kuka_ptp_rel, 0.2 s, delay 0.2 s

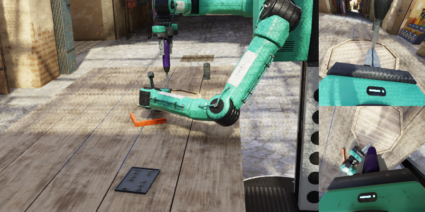R joints 90 22 -84 101 -89 96 -55, 541 -22 258, 0 0 -100, -71 -70 0, 33. L joints 31 21 -42 79 117 -72 93, 544 -13 77, -26 -96 -13, -97 26 0, 2. Torso joints 633. Base. Camera 268 1773 589, 17 -94 -31, -99 -16 -5

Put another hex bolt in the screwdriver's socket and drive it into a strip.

R: GRIP(23.4)
L: GRIP(0.0)
